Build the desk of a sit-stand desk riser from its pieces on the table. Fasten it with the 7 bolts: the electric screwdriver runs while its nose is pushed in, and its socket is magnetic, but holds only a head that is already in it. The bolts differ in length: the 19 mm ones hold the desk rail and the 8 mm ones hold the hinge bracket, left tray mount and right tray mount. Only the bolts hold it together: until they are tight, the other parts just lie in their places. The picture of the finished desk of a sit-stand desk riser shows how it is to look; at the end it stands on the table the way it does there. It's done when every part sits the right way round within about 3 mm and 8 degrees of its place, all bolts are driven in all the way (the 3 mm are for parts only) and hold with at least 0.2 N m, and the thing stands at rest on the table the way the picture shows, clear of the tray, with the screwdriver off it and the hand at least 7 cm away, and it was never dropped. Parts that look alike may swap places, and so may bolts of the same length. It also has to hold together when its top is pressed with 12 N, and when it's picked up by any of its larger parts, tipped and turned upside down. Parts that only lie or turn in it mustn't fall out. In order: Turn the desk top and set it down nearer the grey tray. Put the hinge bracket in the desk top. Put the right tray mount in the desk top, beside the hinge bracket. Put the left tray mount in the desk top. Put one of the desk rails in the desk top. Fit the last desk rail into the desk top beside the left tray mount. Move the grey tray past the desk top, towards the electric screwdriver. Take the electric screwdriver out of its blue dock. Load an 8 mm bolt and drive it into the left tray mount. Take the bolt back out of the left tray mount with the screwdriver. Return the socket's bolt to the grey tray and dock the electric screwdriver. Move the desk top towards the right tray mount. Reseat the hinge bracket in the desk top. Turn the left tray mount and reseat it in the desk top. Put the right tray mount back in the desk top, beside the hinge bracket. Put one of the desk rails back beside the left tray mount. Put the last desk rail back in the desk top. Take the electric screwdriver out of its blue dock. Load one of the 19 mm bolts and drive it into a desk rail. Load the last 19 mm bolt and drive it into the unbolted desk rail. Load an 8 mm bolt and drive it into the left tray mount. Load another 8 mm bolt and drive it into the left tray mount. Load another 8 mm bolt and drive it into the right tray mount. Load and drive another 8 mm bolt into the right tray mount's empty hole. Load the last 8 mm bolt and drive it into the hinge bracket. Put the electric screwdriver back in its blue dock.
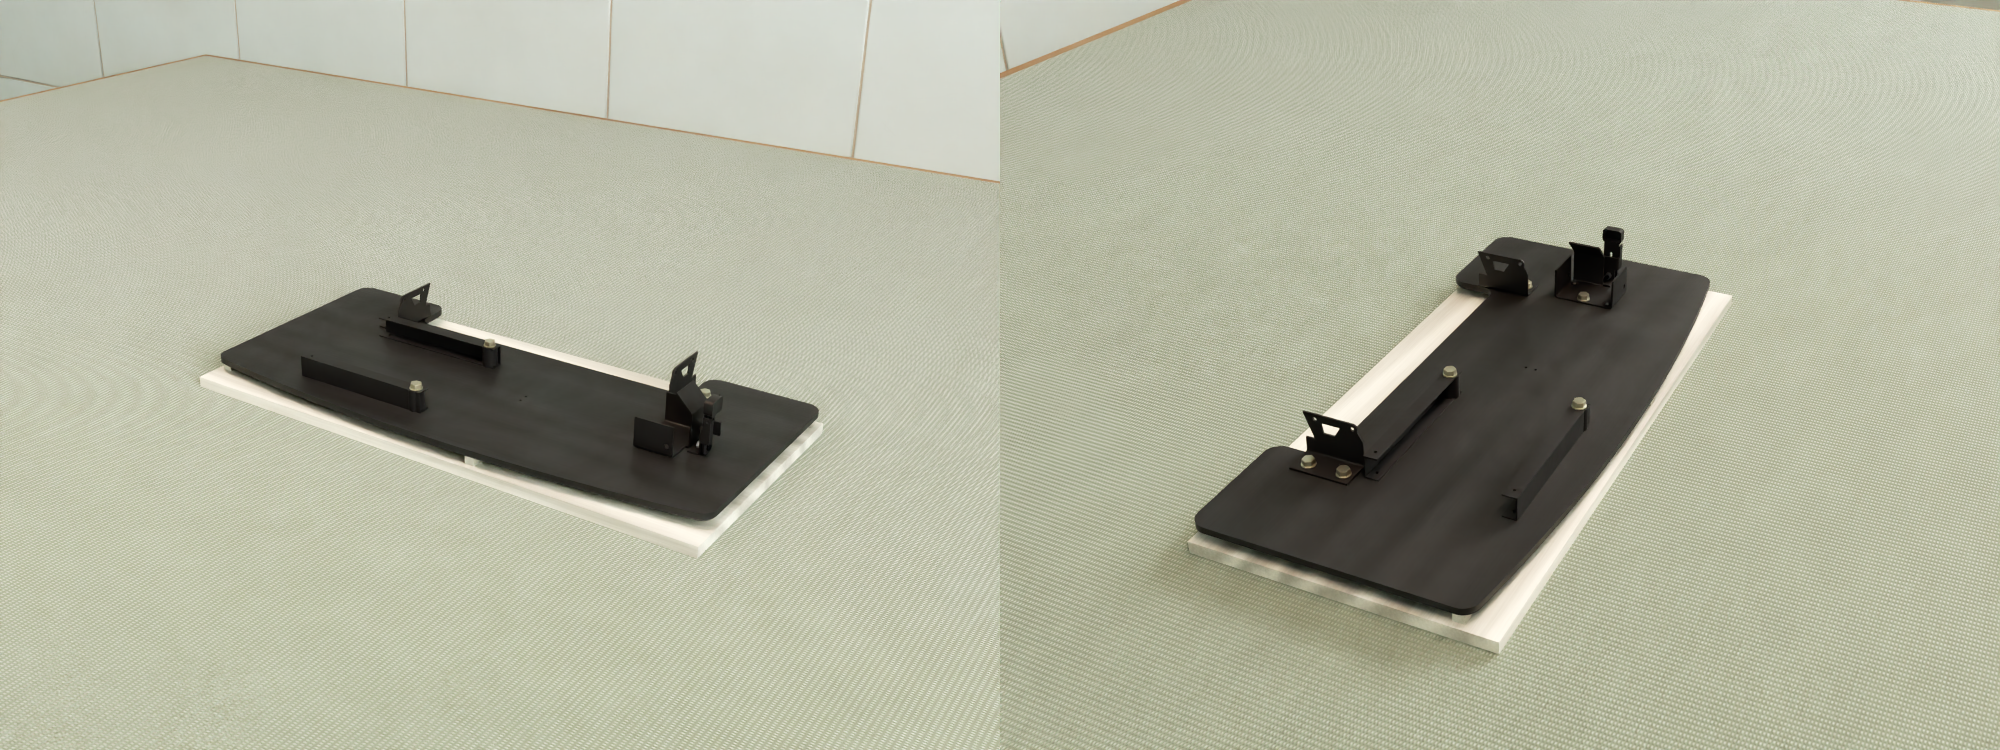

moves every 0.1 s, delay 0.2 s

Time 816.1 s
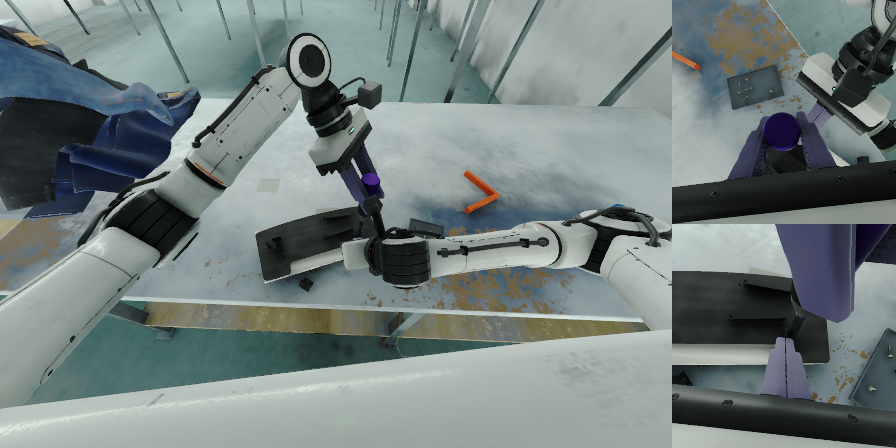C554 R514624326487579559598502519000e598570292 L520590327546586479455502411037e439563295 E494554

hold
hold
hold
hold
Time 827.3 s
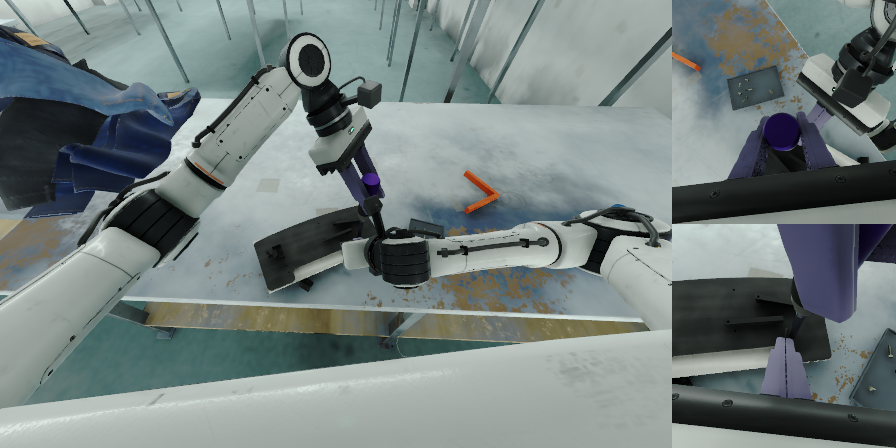C554 R514624326487579559598502519000e598570292 L520590327547585478455502411037e439563295 E494554

hold
hold
hold
hold
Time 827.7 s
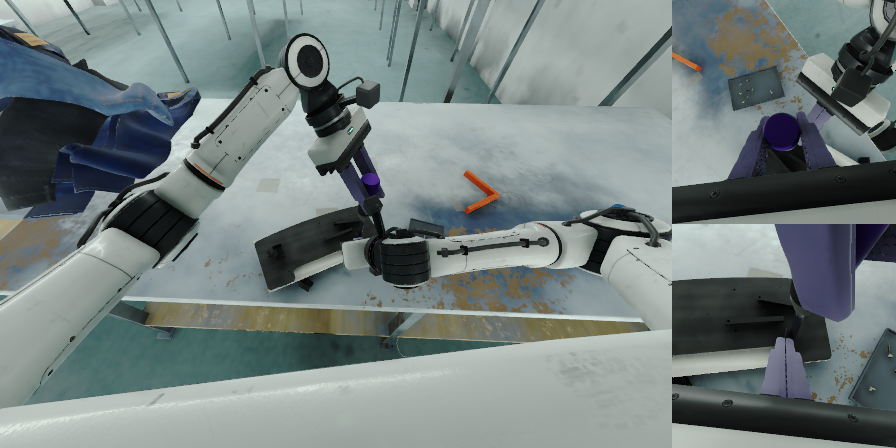C554 R514624326487579559598502519000e598570292 L520590327548585478455502411037e439563294 E494554

hold
hold
hold
hold
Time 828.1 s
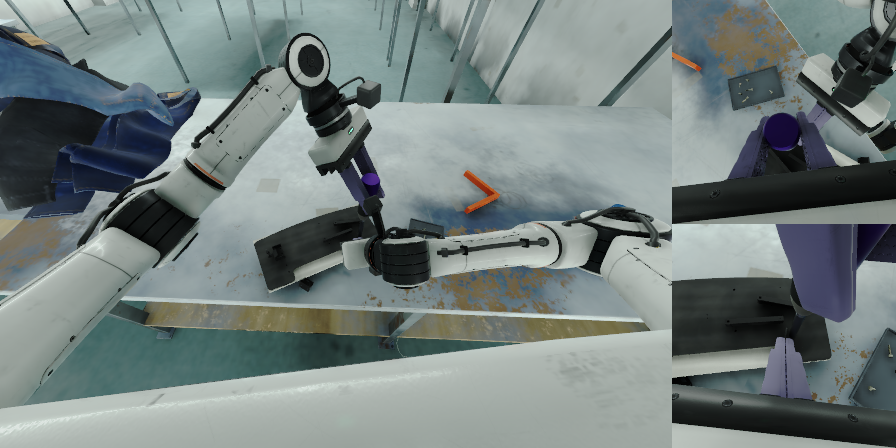C554 R514624326487579559598502519000e598570292 L520590327547585478455502411037e439563294 E494554

hold
hold
hold
hold
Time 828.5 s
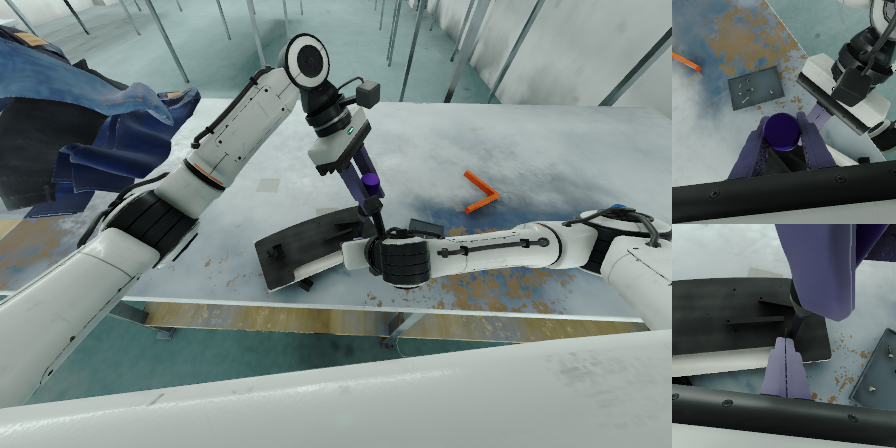C554 R514624326487579559598502519000e598570292 L520590327548585478455502411037e439563294 E494554

hold
hold
hold
hold
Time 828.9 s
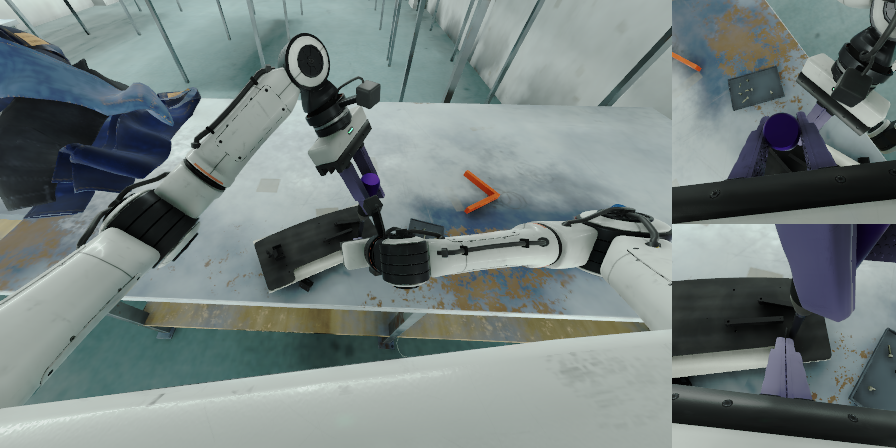C554 R514624326487579559598502519000e598570292 L520590327548585478455502411037e439563294 E494554

hold
hold
hold
hold
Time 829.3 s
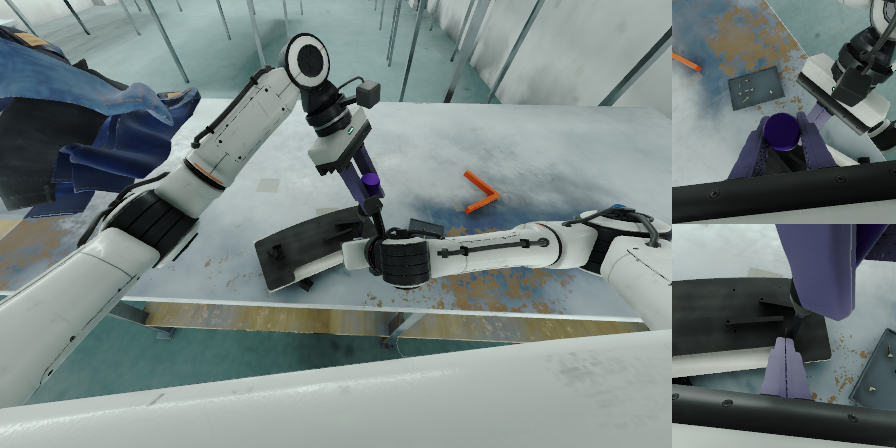C554 R514624326487579559598502519000e598570292 L520590327548585478455502411037e439563294 E494554

hold
hold
hold
hold
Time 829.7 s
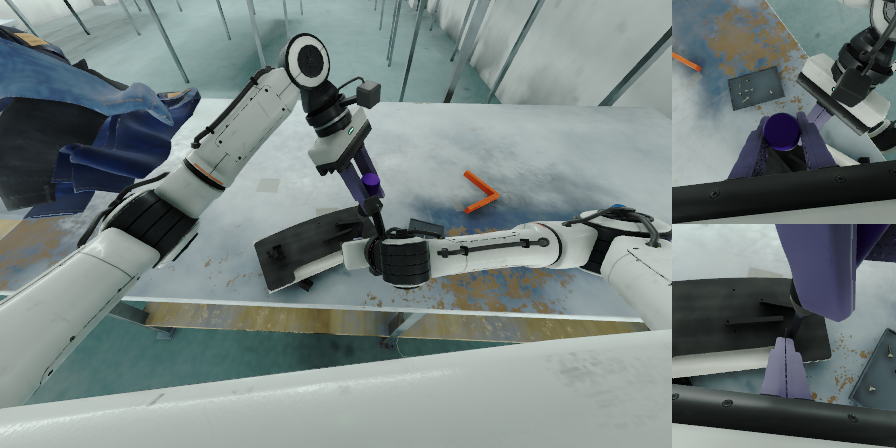C554 R514624326487579559598502519000e598570292 L520590327548585478455502411037e439563294 E494554

hold
hold
hold
R505514495
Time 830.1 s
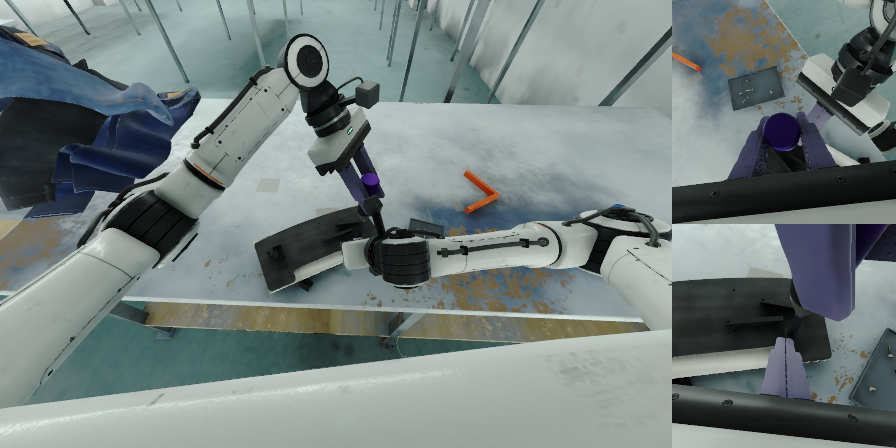C554 R514624326487579559598502519000e598570292 L520590327548585478456502410037e439563294 E494554

hold
R505515496
hold
hold
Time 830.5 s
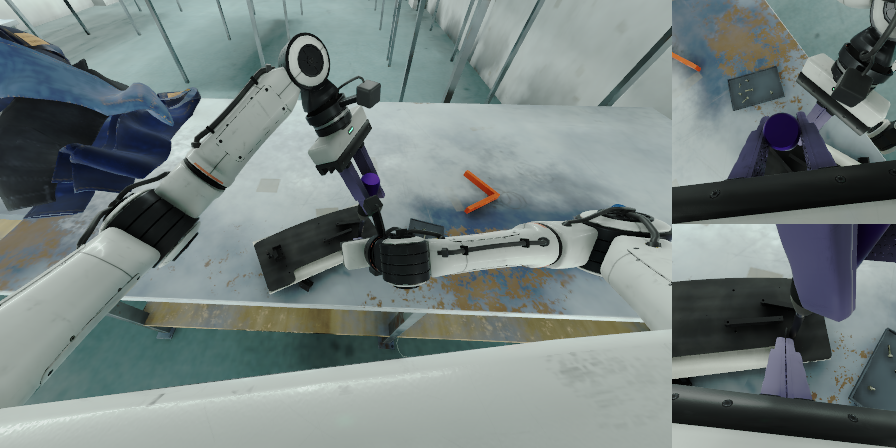C554 R514624326487580559598502519000e598570292 L520590327548585478455502411037e439563294 E494554

hold
hold
hold
hold
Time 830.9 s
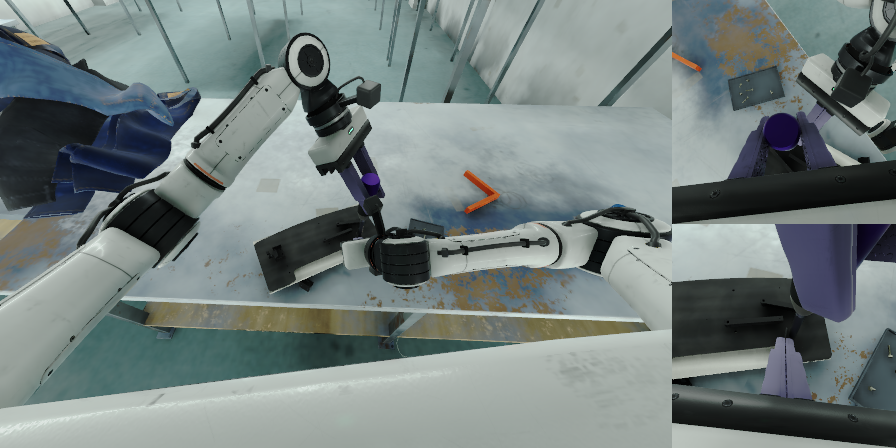C554 R514624326487579559598502519000e598570292 L520590327547585478455502411037e439563294 E494554

hold
hold
hold
hold
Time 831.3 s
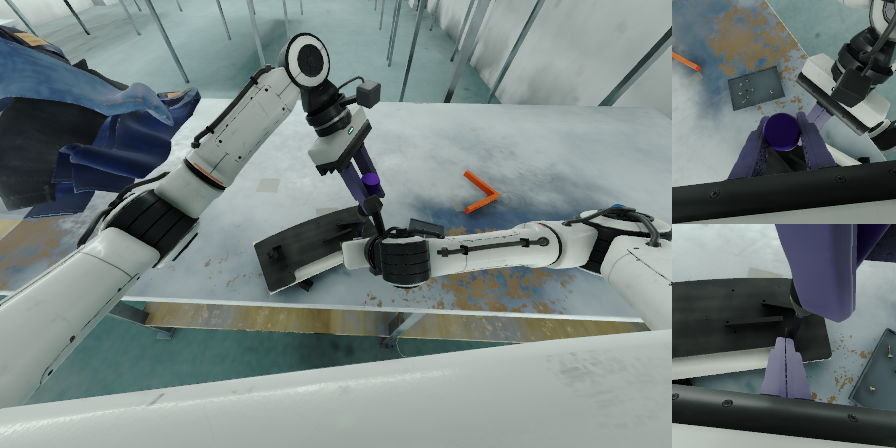C554 R514624326487579559598502519000e598570292 L520590327548585478455502411037e439563294 E494554

hold
hold
hold
hold
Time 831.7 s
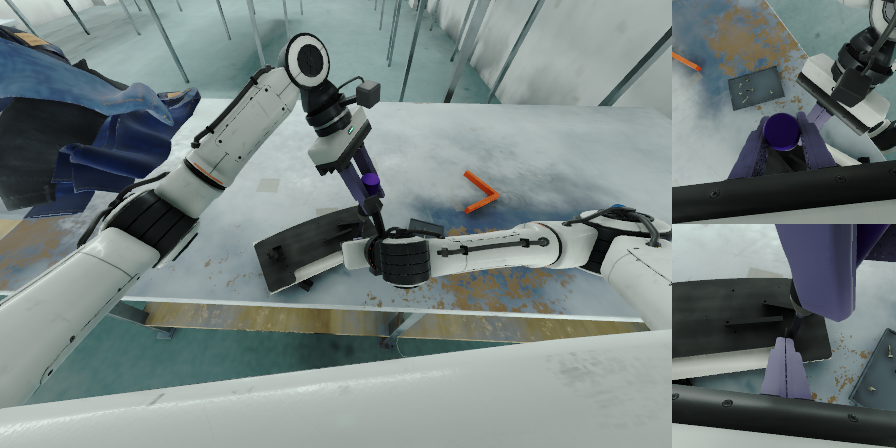C554 R514624326487579559598502519000e598570292 L520590327548585478455502411037e439563294 E494554

hold
R505514495
hold
R505515496
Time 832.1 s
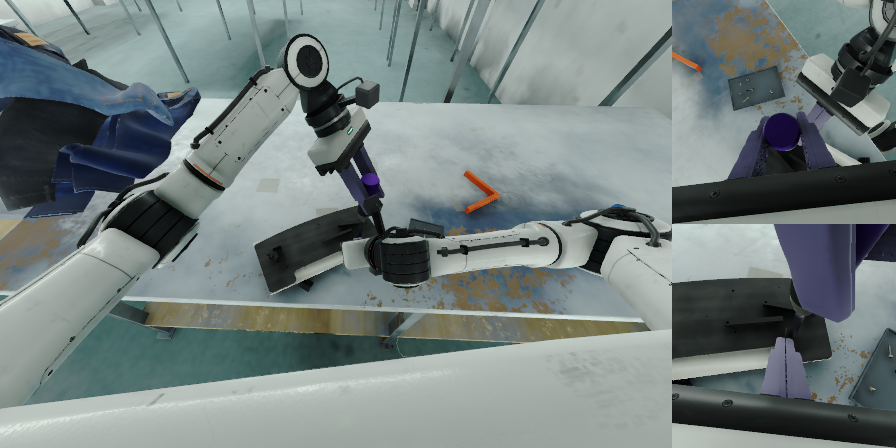C554 R514624326487580559598502519000e598570292 L520590327548585478456502410037e439563294 E494554

hold
hold
hold
hold
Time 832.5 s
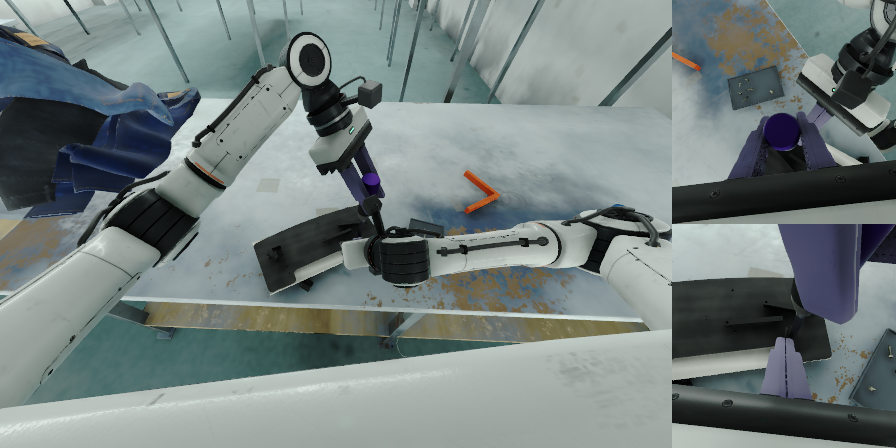C554 R514624326487580559598502519000e597570292 L520590327547585479455502411037e439563295 E494554

hold
hold
hold
hold
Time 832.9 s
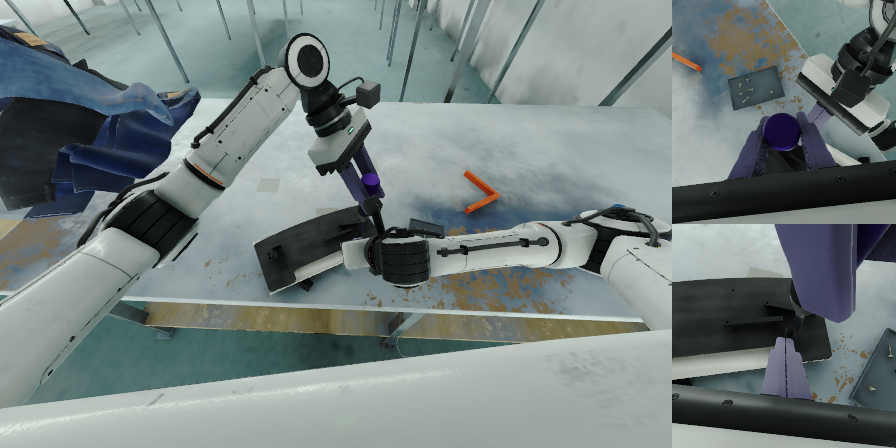C554 R514624326487580559598502519000e598570292 L520590327547585479455502411037e439563294 E494554

hold
hold
hold
hold
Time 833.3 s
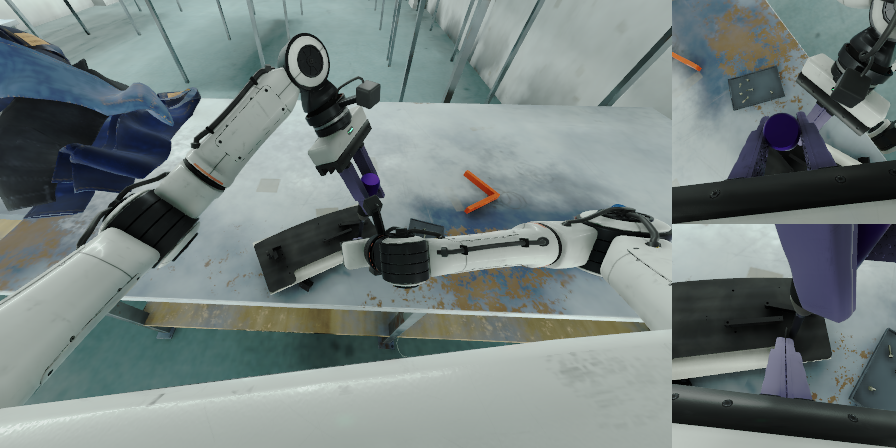C554 R514624326487580559598502519000e598570292 L520590327547586478455502410037e439563294 E494554

hold
R505514495
hold
hold
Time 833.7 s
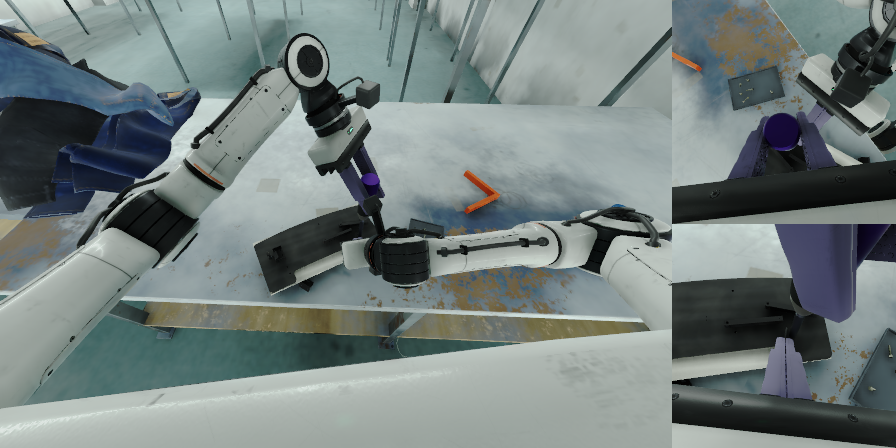C554 R514624326487580559598502519000e598570292 L520590327548585478455502411037e439563294 E494554

hold
hold
hold
hold
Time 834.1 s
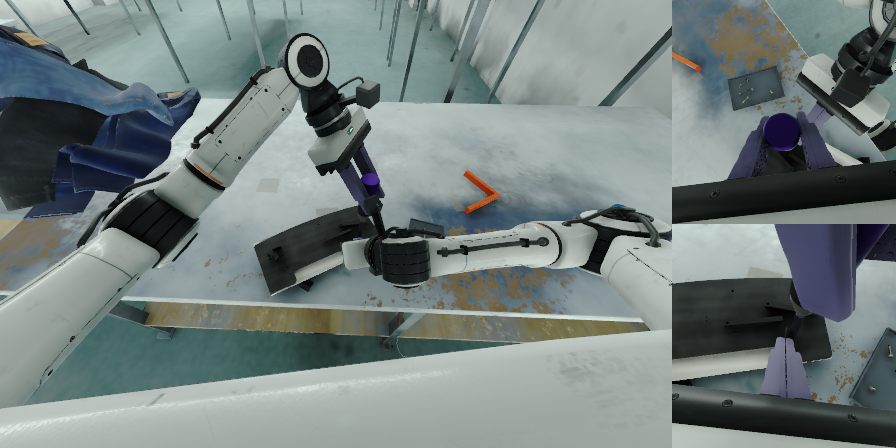C554 R514624326487580559598502519000e598570292 L520590327548585478455502411037e439563294 E494554

hold
hold
L497491500499500503490
L497492500498500503490
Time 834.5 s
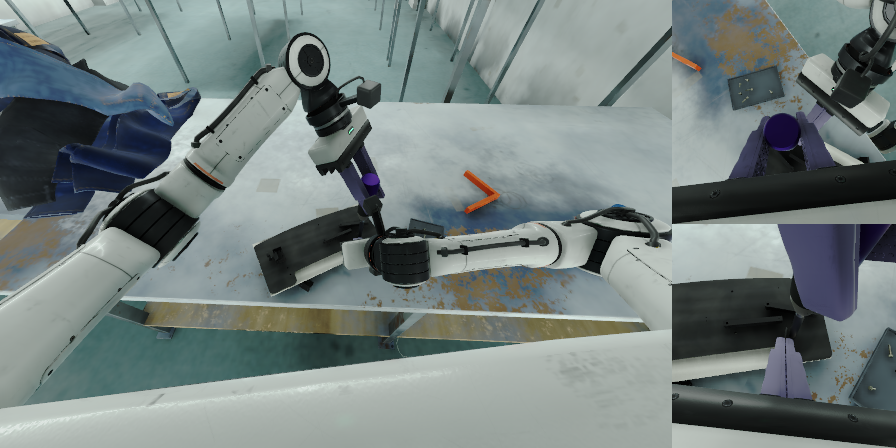C554 R514624326487580559598502519000e598570292 L520590327547585478455502411037e439563294 E494554

L497492501498500503490
L497492501498500503490
R505514497496502497500 L497491501499501503500
R505514498497503497500 L497491502499502503500
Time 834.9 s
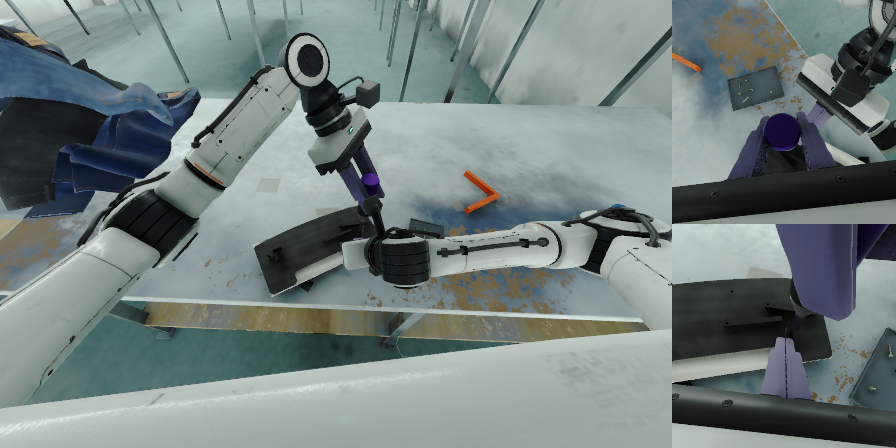C554 R514624326487580559598502519000e598570292 L520590327547585478455502411037e439563294 E494554

R504514499497505498500 L496491503499504503500
R504515500496507498500 L496492503498505503500
R504514501496508497500 L497491503499507504500
R505514502497509497500 L496492504499508503500
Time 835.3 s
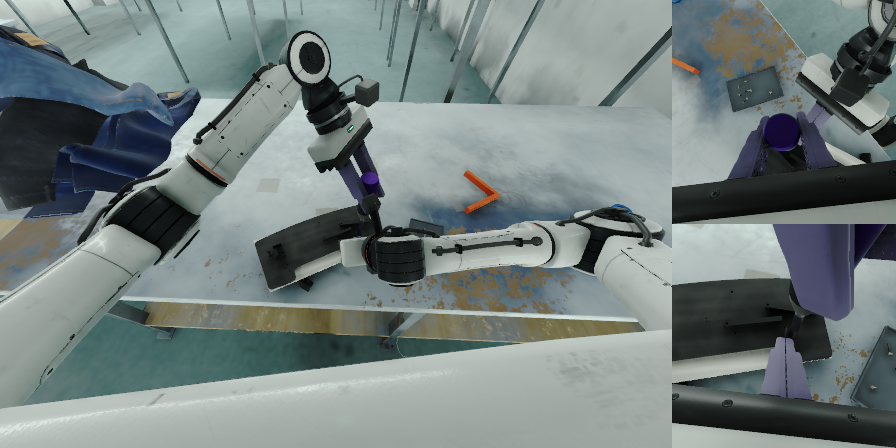C554 R514624327490580559599503514000e596571292 L520590328546585476451502413037e440562295 E494554

R504515502497510498500e487505504 L496492504499509503500e511476506
R504514503497510498500 L496492504499509504500
R504514503496509498500 L496493505499508504500e513475506
R505514502496508498500 L497494504499507503500
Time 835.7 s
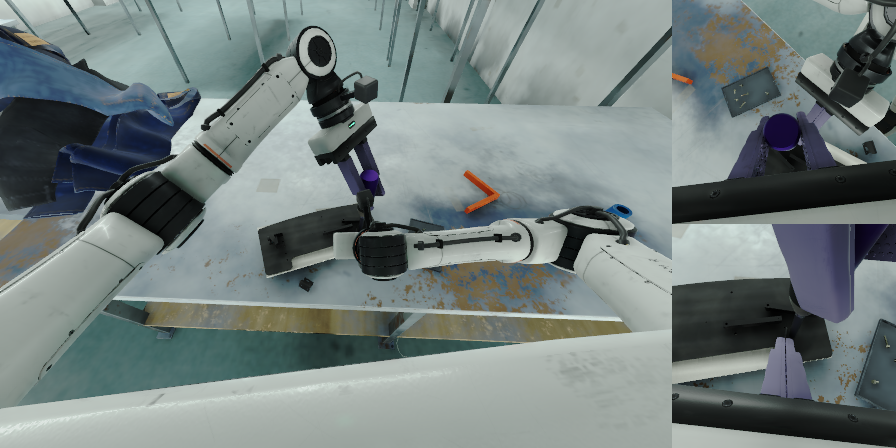C554 R513624330498580560600502501000e591572294 L519590330543585470440503420037e443557296 E494554

R504513501497506498500 L496494504499505504500
R503512499497505498500 L497495502500504504500
L497497501
L497498501
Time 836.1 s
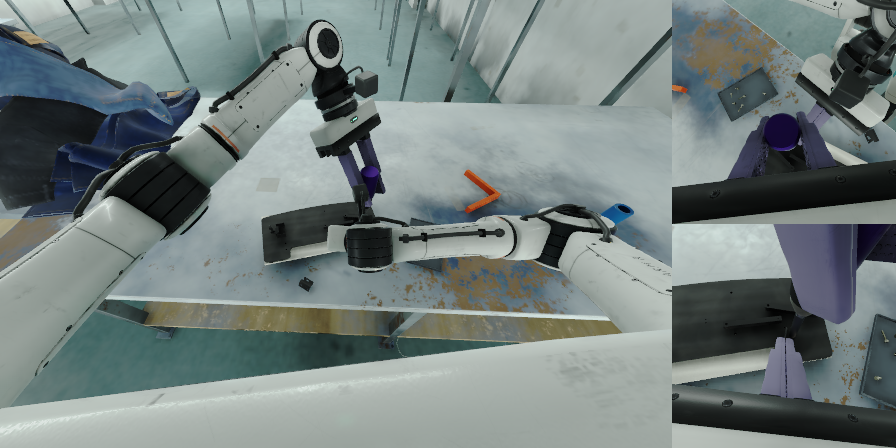C554 R513624332503580560600502492000e586573296 L519590332540585466433502426037e447551297 E494554

L497499501
L497500501500500504500
L497501501
L497502501
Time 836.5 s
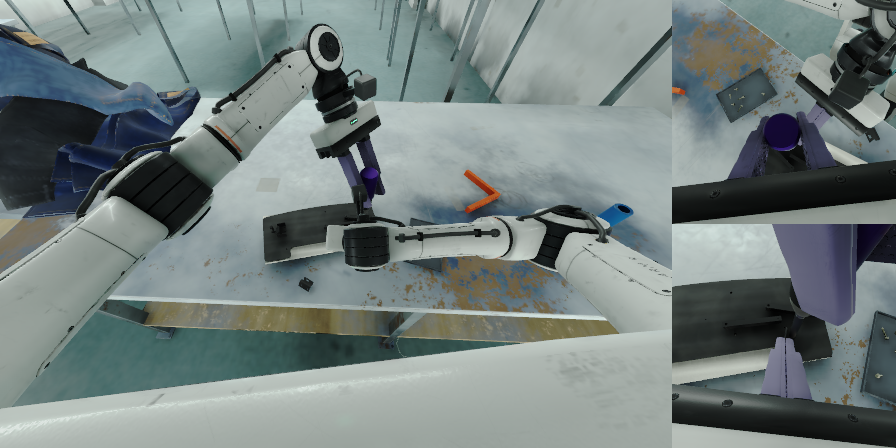C554 R513625332505581559599502490000e585574296 L519591332539585465431502427037e448551297 E494554

R503507497 L496503501
L496504501
R503506497 L496504501
R503505498 L496504501
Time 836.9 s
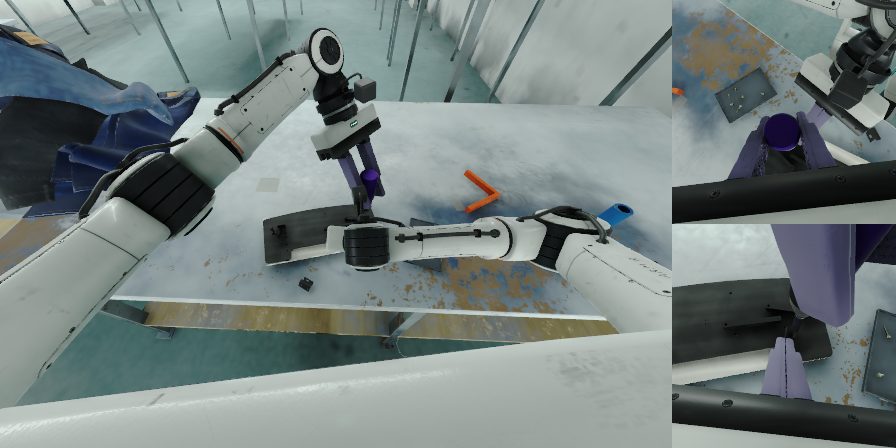C554 R513626332505581558599502490000e585574296 L519592332540585464431502428037e449551297 E494554

L496504501
R503504498 L497504501
hold
L497504501
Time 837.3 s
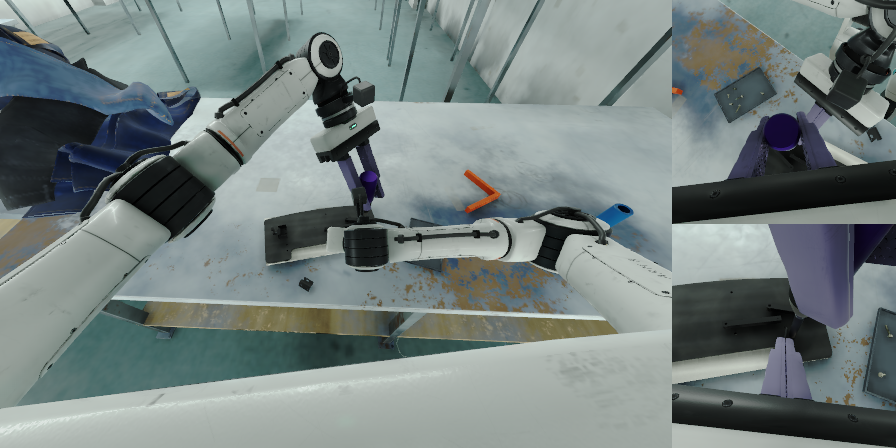C554 R514627331505582558599501490000e585574296 L520593332540585464431502428037e448552297 E494554

R503504498 L496504501
hold
hold
hold
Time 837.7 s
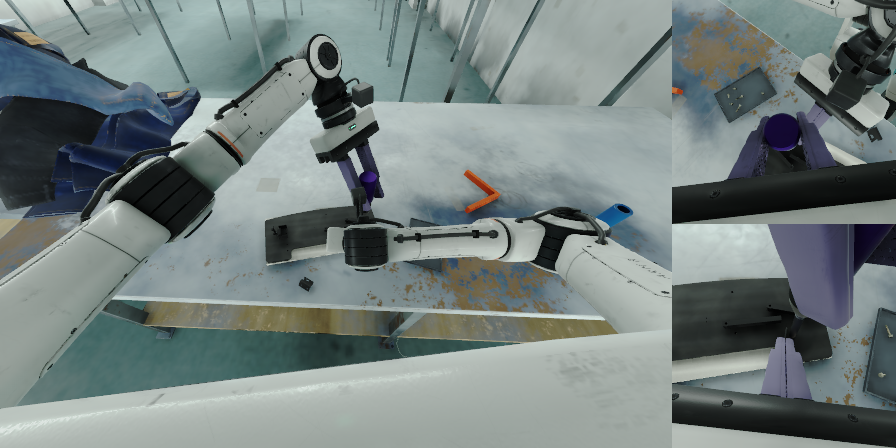C554 R514628332505582557599501490000e585575296 L519593332540584464431503428037e448552297 E494554

hold
hold
hold
hold
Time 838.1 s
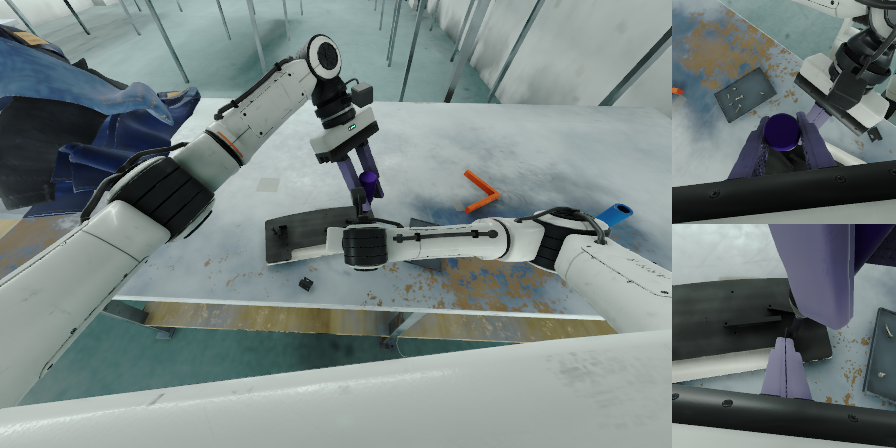C554 R514628332505582557599501490000e585575296 L519593332540584464431502428037e448552297 E494554

hold
hold
hold
hold
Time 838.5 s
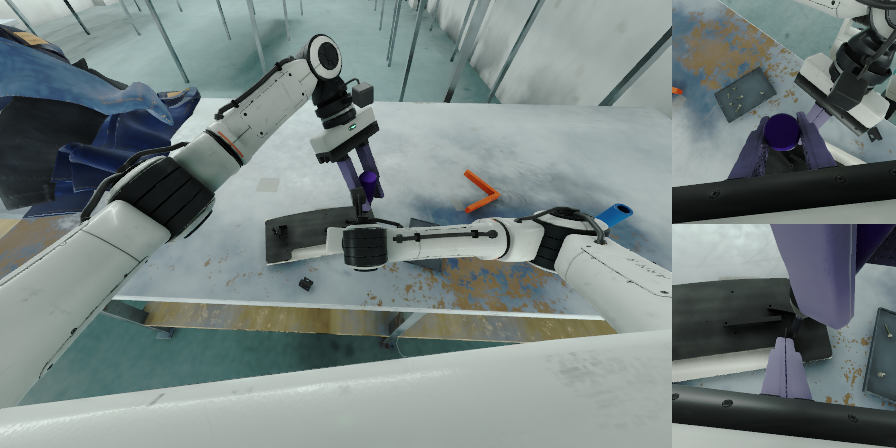C554 R514628332506582557599500490000e585575296 L519593332540584464431502428037e448552297 E494554

hold
hold
hold
hold
